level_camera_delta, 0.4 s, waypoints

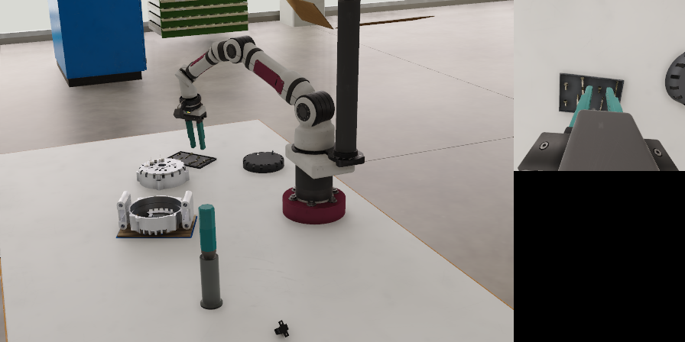R -210 750 2173, 8 99 15, 87 0 -49, 26. Camera 1561, -1 36 93, 100 2 0

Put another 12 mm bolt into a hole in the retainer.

R501519501500500500487
